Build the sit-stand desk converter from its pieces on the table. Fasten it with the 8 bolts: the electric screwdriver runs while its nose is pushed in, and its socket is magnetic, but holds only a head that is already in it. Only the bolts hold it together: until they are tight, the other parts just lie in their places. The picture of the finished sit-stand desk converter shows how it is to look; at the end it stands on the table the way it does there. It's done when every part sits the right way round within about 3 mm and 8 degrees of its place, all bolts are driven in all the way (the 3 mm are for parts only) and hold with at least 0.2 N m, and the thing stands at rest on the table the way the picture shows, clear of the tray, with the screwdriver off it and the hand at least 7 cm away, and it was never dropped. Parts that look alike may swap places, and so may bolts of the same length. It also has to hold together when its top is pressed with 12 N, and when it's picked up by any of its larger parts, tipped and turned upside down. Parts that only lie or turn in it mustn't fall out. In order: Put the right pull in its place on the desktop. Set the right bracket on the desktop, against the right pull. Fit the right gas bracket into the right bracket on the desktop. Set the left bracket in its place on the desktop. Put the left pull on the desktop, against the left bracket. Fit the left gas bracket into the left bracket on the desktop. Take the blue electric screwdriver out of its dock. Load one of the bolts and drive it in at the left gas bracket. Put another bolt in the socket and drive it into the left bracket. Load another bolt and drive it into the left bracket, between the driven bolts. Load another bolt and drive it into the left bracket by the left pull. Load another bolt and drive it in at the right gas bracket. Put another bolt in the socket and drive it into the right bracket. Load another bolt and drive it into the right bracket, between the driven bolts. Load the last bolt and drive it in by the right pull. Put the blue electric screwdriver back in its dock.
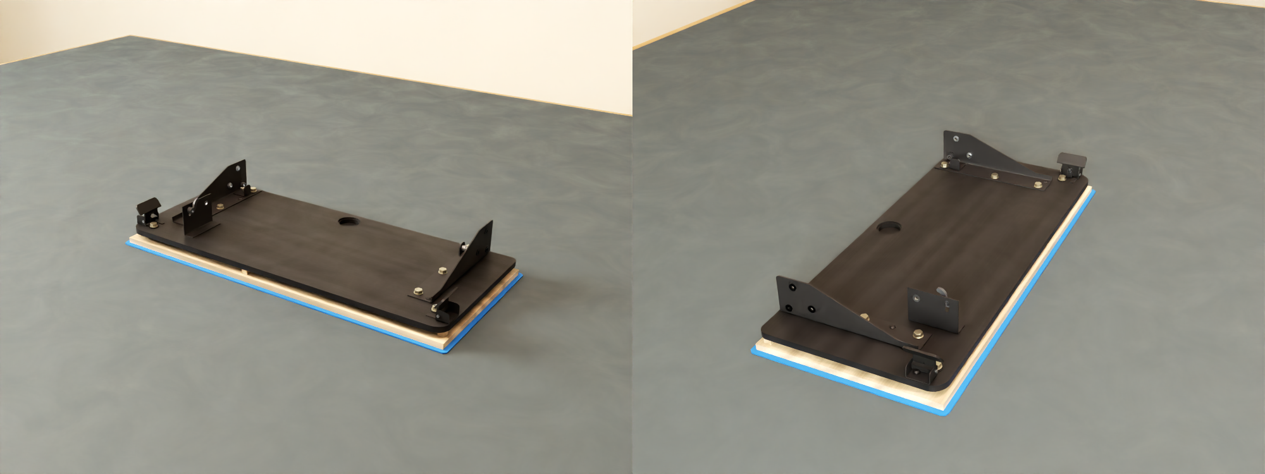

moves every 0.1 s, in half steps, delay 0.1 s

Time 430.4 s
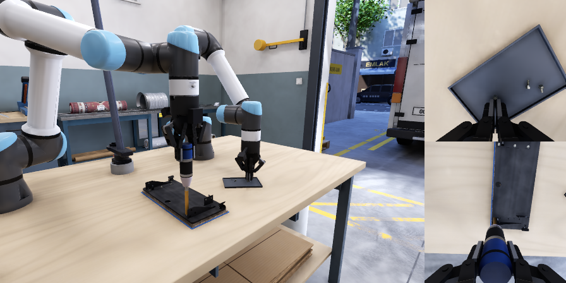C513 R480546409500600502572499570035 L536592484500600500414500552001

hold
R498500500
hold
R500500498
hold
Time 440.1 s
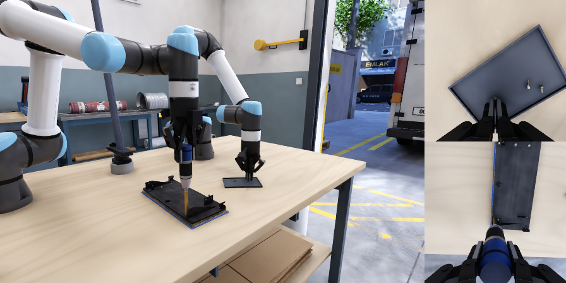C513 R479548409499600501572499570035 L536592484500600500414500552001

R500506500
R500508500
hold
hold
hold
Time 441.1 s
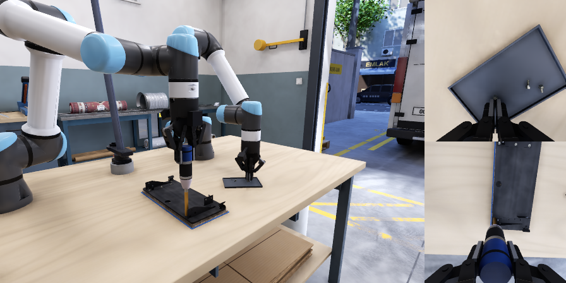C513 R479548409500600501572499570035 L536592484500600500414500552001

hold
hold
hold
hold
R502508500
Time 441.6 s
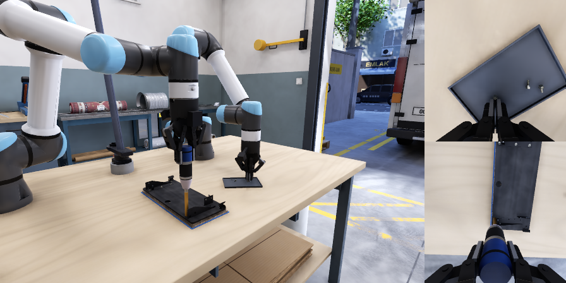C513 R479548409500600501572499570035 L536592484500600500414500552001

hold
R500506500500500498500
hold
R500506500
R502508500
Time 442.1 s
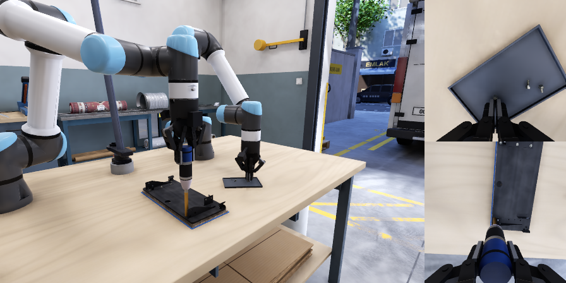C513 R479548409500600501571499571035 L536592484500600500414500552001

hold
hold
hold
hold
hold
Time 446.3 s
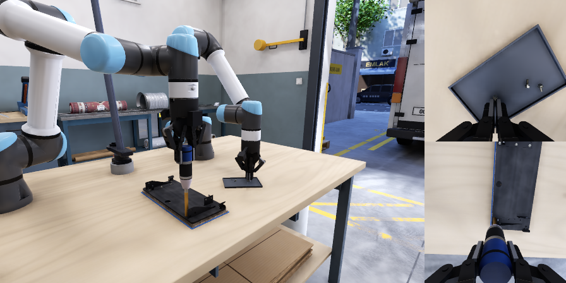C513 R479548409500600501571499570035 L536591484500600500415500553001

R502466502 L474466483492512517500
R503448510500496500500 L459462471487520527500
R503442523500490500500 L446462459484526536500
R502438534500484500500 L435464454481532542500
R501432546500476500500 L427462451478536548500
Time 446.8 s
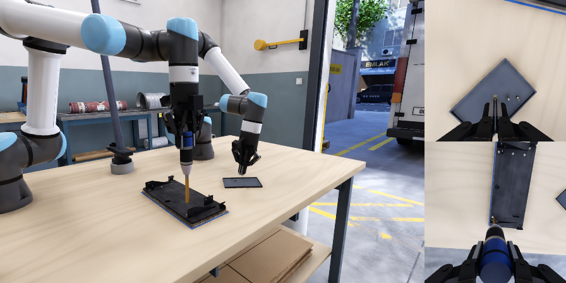C513 R480537412500600502568499574035 L526582477478597492427489567001

R501426557500470500500 L424460449478536552500
R504428565500468500500 L424460447478536552500
R504428569500466500500 L424460447476536552500
R504424571502464500500 L424462449476538552500
R502426567502464500500 L424464449476538552500
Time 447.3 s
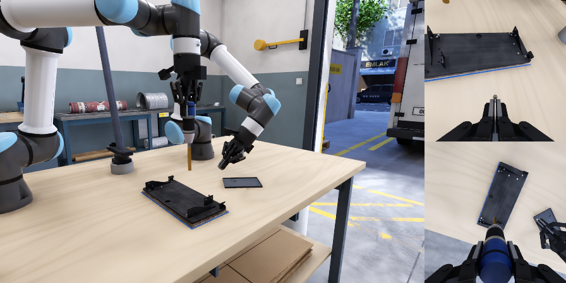C513 R480518429500600501543499590035 L505571463435575489462480590001

R505436561500466500500 L425464449478536552500
R506450553500470500500 L429466451478536550500
R505462547502476502500 L431468454478536550500
R504476535502484500500 L438472458480532546500
R504488519500490500500 L452478466486524537500
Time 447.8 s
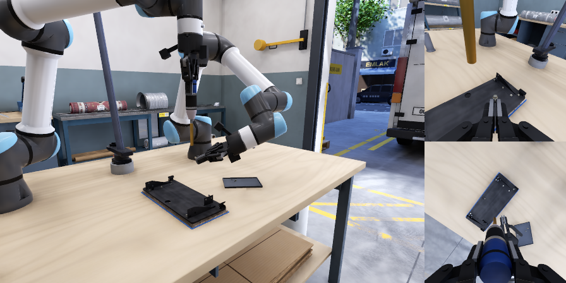C513 R481503444499600501517499598035 L485562450408540505501492600001

R503496508500494500500 L468484478491516527500
R502502504 L483492488494510517500
L493498493
R500500500 L498500498500502504500
hold
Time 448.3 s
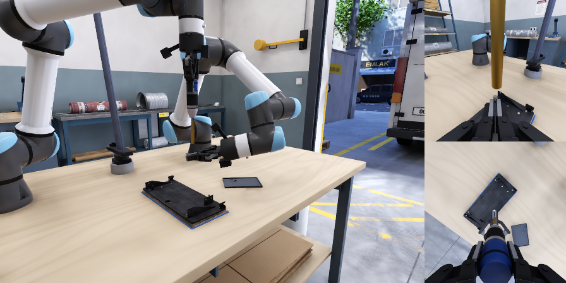C513 R482503446499600501514499599035 L479559446404524513513500599001

hold
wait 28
R496502502
R492506501
R488512501
R484518500
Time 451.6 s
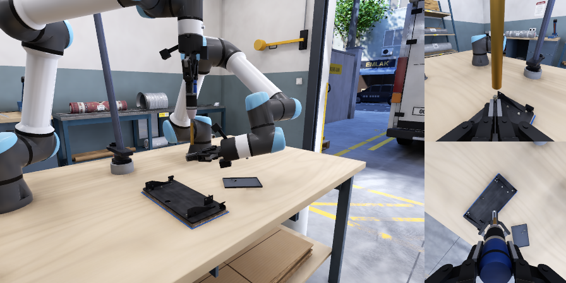C513 R481504446499600501514499599035 L479559446404524513514500599001

R480522502
R480520502
R486518500
R492514501
R496508502 L500498500
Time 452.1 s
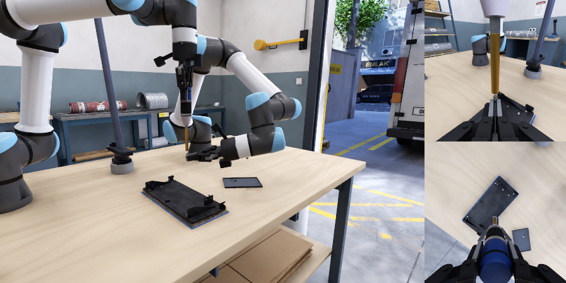C513 R476510446499600501514499599035 L479559446404524513514500599001

hold
R500498500
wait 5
R500500500
R500502500
hold
R500502500500506500500
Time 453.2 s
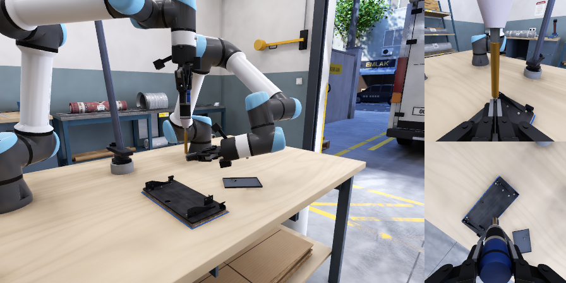C513 R476511446499600501514499599035 L479559446404524513514500599001

R502500500500520500500
R502500500500534500500 L500498500500500500500
R502500500500538500500
R502502500500538500500
R502500500500538500500
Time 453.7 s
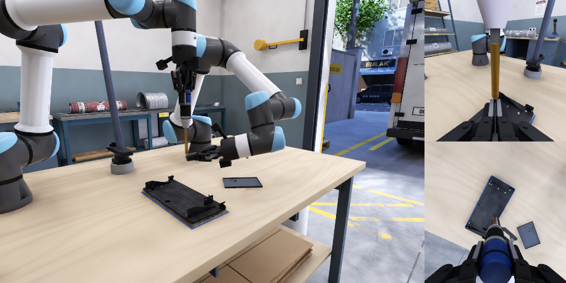C513 R476512446499600501538499593035 L479559446404524513514500599001

R502500500500538498500
R500500500500538498500
R500500500500538498500
R500500500500538498500
R500500500500538500500
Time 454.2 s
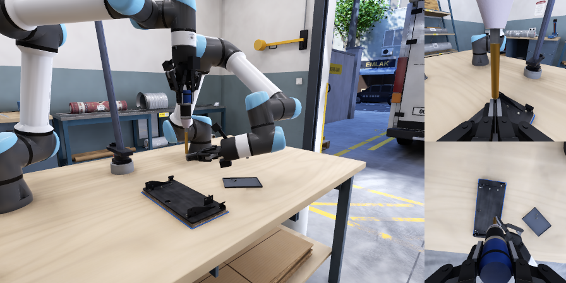C513 R476512446500600502568499573035 L479559446404524513514500599001

R500500500500538500500
R500500500500538498500
R500500500500538498500
R502500500500538500500
R500500500500538500500
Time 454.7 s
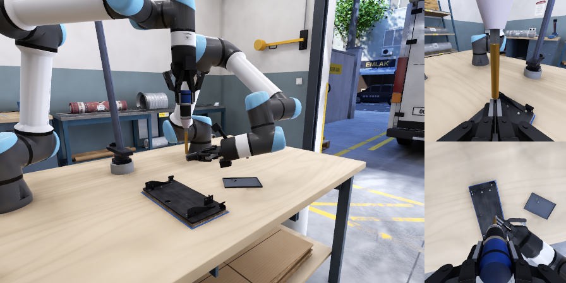C513 R476512446500600502590499543035 L479559446404524513514500599001

R500498502498538498500
R500498500498538498500
R500500500500538500500
R500500498500538500500 L498500500
R500502500500526500500
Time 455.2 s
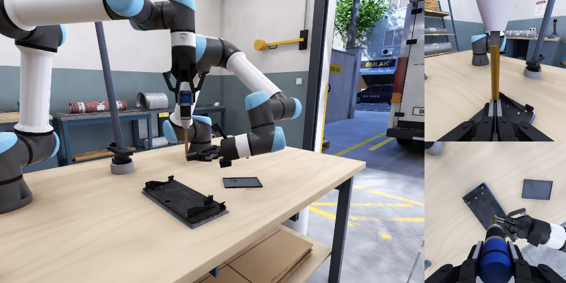C513 R476512446501600501600499508035 L479559446404524513514500599001

R500502500500496498500
R500500500500478498500
R500500500500484498500
hold
hold
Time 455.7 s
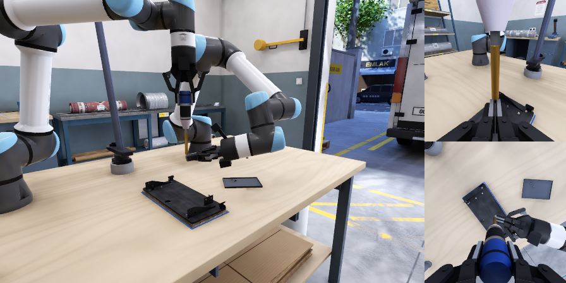C513 R476512446501600501599499511035 L479559446404524513514500599001

R502500500
hold
hold
L500500500500500500514
L500500500500500500504
hold
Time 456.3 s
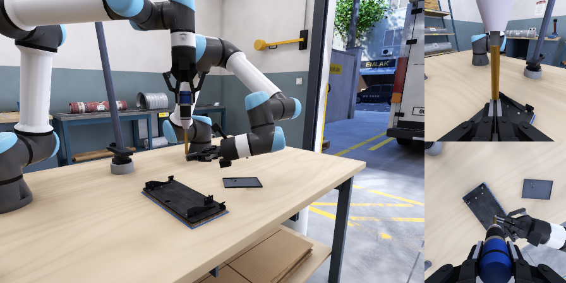C513 R476512446501600501599499511035 L479559446404524513514500599010

hold
R500496500
R500492500
R500484498
R500476498 L506498501
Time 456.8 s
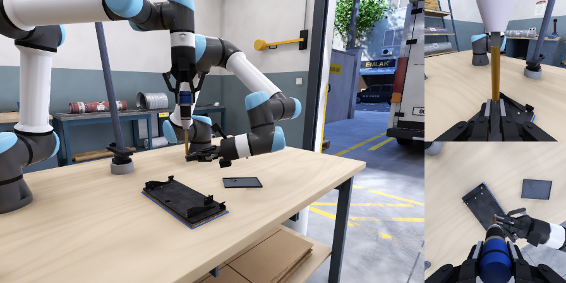C513 R476512446502600501599498511035 L479559446404524513514500599010

R498472500 L512496499
R498478500 L520494498
R500484500 L523494497
L518494498
L510498499
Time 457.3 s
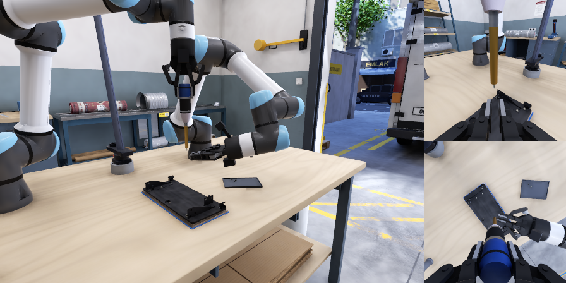C513 R476507446502600501599498511035 L483558446404524513514500599010

L506500501
L502500500
hold
hold
hold
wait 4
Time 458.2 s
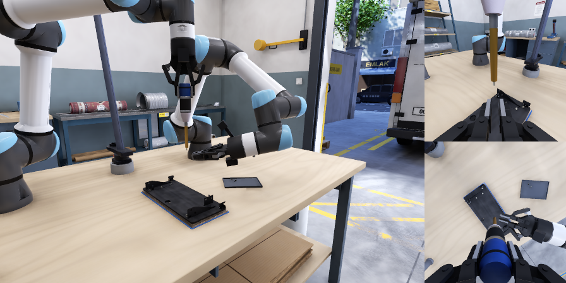C513 R476507446502600501599498511035 L485557446404524513514500599010

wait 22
L500500500500500500508
R502500500500498500500 L502502502
R504504496500496500500 L504504504496502498500
R509512489500490500500 L509508511493508491500
R516522480500484500500 L516512518490512485500
R526536471500478500500 L523518527484518478500
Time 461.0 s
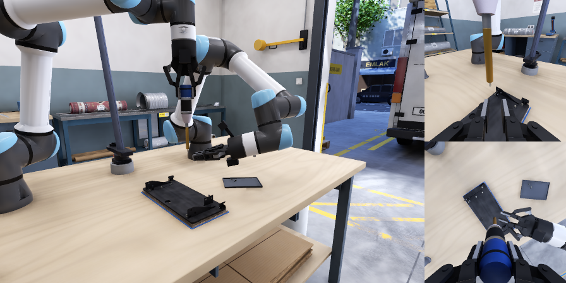C513 R477508445502600501599498515035 L486558447405527515516502599018

R535546462500470500500 L532526536477524471500
R540556452500462500500 L541532543472528464500
R542560449500458500500 L547536548470532460500
R545564447498458500500 L550538552467534456500
R544564453498462500500 L552538552467534454500
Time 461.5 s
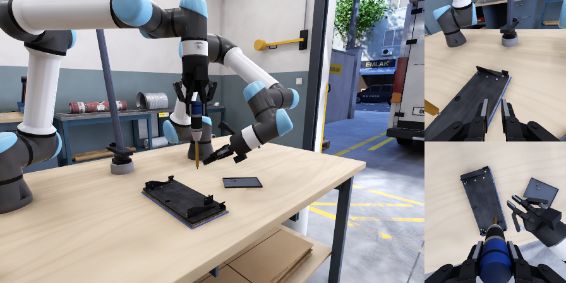C513 R487522434501600502589499545035 L495566457421556526541515590018

R537558458500466500500 L554536553465536454500
R531552463500472500500 L556534551465536454500
R521542474500482498500 L554534551465536454500
R512536485500490498500 L551534548467536454500
R505524495 L547536548467534454500
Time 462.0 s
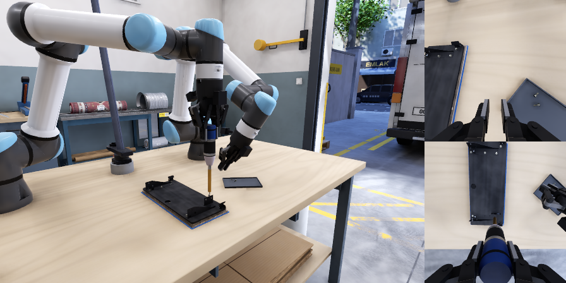C513 R496537424500600502573499568035 L510576471458588522573518566018

R502512498498498500500 L543536545471530458500
R502504500 L538536539474526465500
R502502500 L530534532479520471500
L519528522486514480500
R500500500 L509524511491510487500
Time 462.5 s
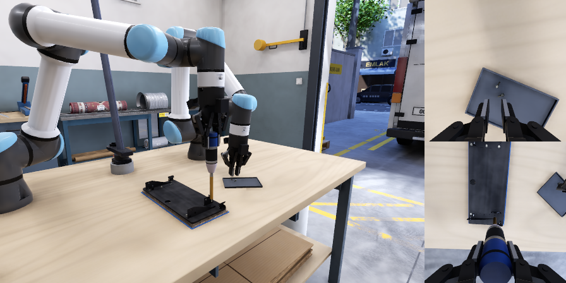C513 R497541423500600501571499570035 L521586482494600504591504542018

L504522504
L502516502
L502510500
L502506502
L505504505
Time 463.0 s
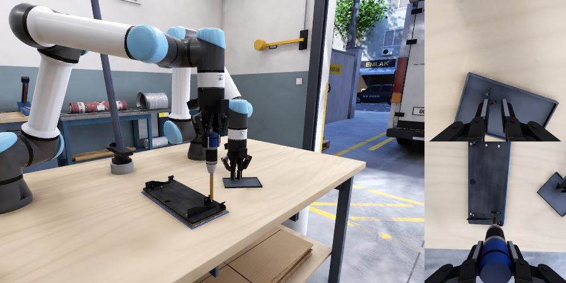C513 R497542423500600501572499570035 L522591483499600500593500538018

L509500505
L513500506
L515500506
L515500508
L515500508
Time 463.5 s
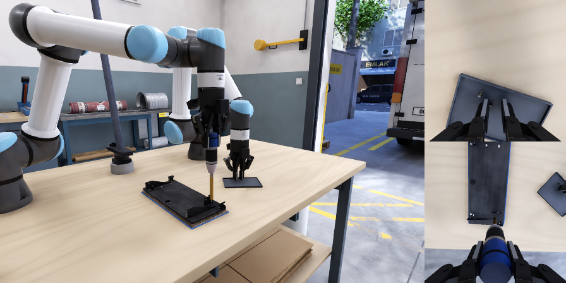C513 R497542423500600501572499570035 L525591485499600500593500538018

L517502506
L518502504
L515502506
L513500506
L511498505
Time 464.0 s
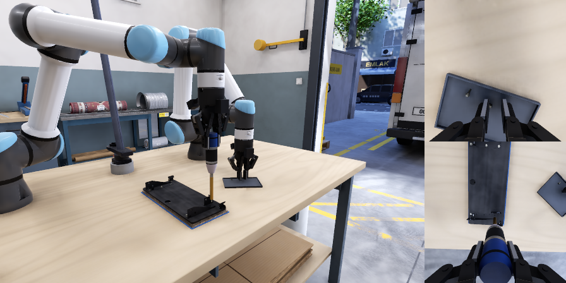C513 R497542423500600501572499570035 L530591487499600500593501538018

L510494503
L506486503
L502480500
L500474496
L503470492
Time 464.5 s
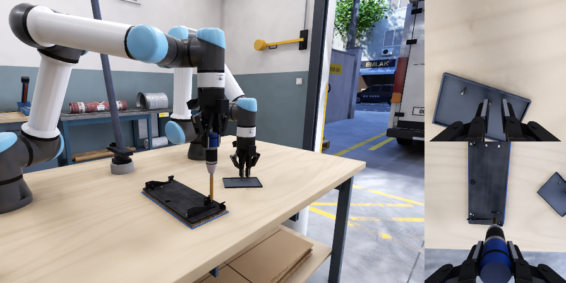C513 R497542423500600502572499570035 L532588487500600500593500538018

L505470493
L505472493500500500500
L503478492
L503484492
L503492494
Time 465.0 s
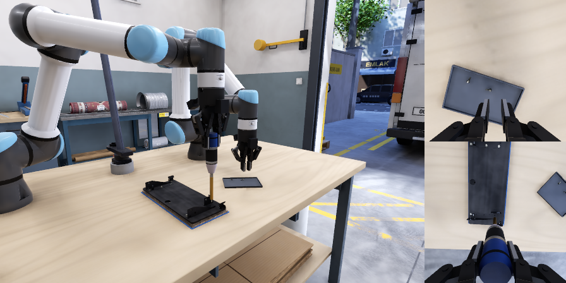C513 R497542423500600501572499570035 L532581485500600500593500538018

L502496496
hold
hold
hold
hold
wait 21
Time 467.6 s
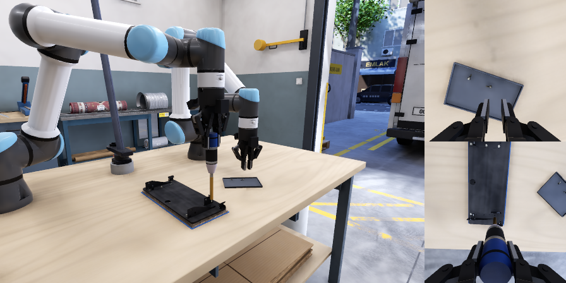C513 R497542423500600501572499570035 L533580485500600500593500538018

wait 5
L500500500500500500494
L500500500500502500500
R500500502 L500500500500506500500
R498506504 L498500500500514500500
R495510505 L496500500500522500500
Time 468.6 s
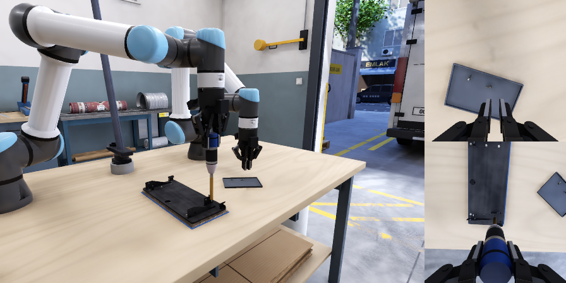C513 R497542423500600501572499570035 L533580485500600500594500534012

R495510505 L496502500500534500500
R498510504 L496502500500546500500
R498506502 L494504501500556500500
R498502500 L492504501500562500500
L492502499500564500500
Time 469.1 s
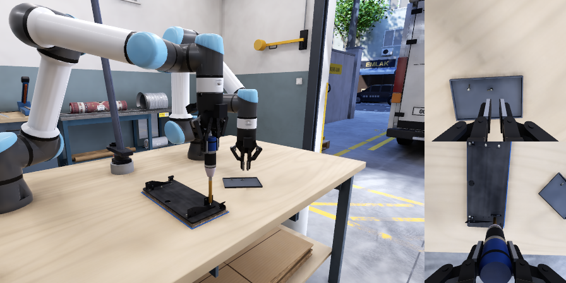C513 R496545424500600501572499570035 L531581485500600500600500494012

L490502499500564500500
L490504499500566500500
L490504501500564500500
L490504501500564500500
L490502501500564500500
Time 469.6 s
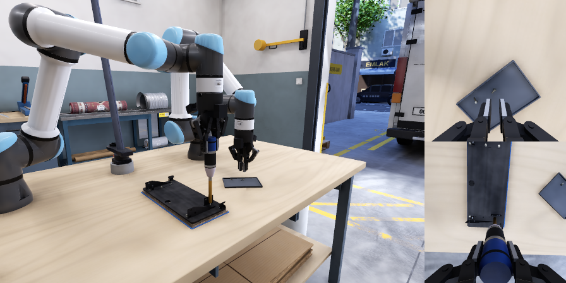C513 R496545424500600501572499570035 L529581485500600501578500437012

L490508501500556500500
L492514499500546500496
L494518499500536502500
L496518500500524502500
L498516500498514500500
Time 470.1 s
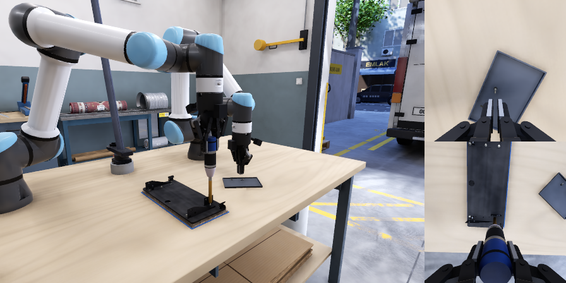C513 R496545424500600501572499570035 L527585484500600501543501410006

L500514500
L500510500
L500506500500500500500
hold
hold
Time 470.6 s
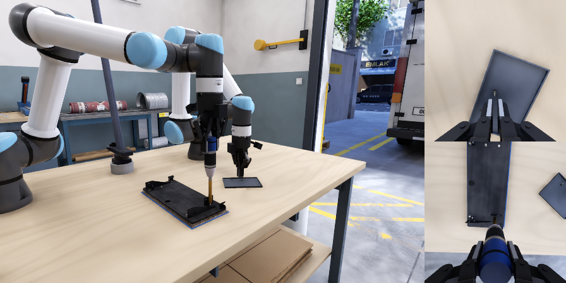C513 R496545424500600501572499570035 L526587484500600500539500408006

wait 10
L500502500
L500508500
L500514500
L500514500
L500510500
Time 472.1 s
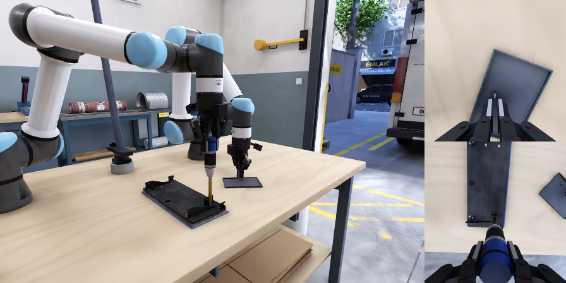C513 R496545424500600501572499570035 L526589484500600500539500408006

L502506502
hold
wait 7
L498500500
hold
hold
